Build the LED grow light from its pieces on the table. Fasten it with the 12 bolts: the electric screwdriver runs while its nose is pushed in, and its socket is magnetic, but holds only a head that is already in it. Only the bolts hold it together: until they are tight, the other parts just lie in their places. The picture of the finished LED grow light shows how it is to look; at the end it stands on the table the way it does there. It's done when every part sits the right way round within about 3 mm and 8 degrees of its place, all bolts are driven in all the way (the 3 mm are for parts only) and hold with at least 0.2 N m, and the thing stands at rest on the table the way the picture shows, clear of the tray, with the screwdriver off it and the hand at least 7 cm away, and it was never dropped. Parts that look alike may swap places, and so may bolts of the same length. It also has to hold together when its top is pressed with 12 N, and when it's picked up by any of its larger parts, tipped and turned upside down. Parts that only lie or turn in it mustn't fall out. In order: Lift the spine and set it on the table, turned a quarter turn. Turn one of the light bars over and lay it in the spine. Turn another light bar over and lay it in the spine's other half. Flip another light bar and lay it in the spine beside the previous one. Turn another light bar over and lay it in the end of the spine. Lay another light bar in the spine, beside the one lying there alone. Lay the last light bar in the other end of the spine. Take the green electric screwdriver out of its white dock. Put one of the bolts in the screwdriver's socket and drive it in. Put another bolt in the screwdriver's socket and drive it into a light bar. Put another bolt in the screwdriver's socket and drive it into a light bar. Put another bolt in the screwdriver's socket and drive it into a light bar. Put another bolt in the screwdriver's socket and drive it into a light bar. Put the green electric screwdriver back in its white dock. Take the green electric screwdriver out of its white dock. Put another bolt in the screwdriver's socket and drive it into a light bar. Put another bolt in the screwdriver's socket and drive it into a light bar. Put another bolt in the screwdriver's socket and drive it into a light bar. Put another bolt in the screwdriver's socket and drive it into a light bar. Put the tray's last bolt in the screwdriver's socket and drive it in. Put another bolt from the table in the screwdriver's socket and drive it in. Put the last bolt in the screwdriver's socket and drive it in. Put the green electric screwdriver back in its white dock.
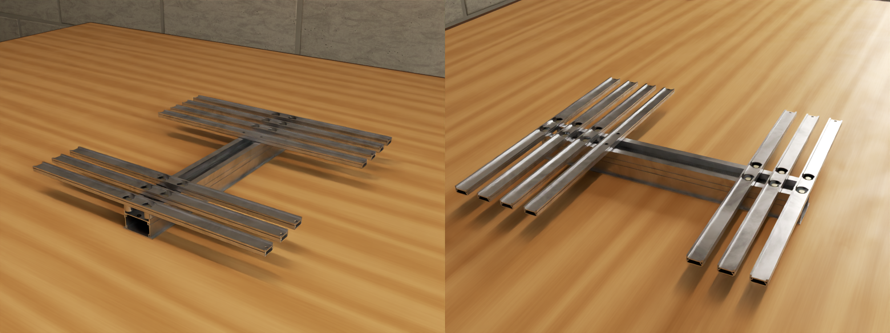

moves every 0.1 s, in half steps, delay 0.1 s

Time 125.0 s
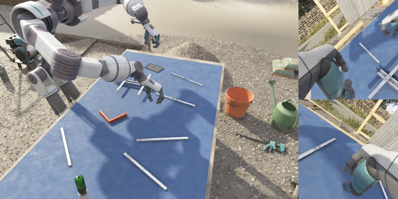C536 R516716549504600501596496471024t521536653i534580655m509581654e413618479 L511669649500600500416500555013t524466633i526419636m509446593e441607768

hold
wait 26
Rt500498501i500503501m500499500
Rt500487503i498516503m498489492
Rt500470503i495532503m498477471
Rt500459499i492539498m499475455
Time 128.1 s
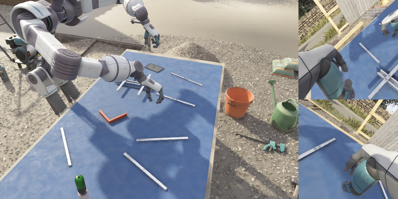C536 R516716549504600501596496471041t521521656i531599658m507566641e413618479 L511669648500600500416500555013t524466633i526419636m509446593e441607768

Rt501465496i494531495m502488453
Ri493517495m501497475
Rm500499490
Rm500501495
hold
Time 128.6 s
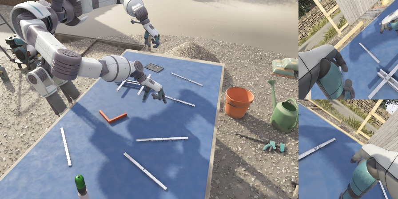C536 R516716549504600501596496471083t522487652i522629653m508553597e413618479 L511669649500600500416500555013t524466633i526419636m509446593e441607768

hold
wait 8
Rt500501501i500498501
R501500494500504500500t500505501i500495501
R500502486500508500500t500508501i500492501
R503504472500514500500t500509501i500491501
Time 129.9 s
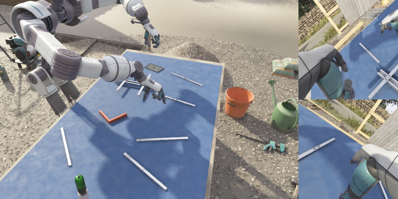C536 R516717547504600501595496468074t522493653i522621655m508555593e413618479 L511669649500600500416500555013t524466633i526419636m509446593e441607768

R505506460500520500500t499510500i499490500
R507508444500528500500t499510500i499490500e496506497
R507510434500534500500t500510500i500490500
R509510426498538502500t500510500i500490496
R509510424498540502500t500510496i501489490e500508502
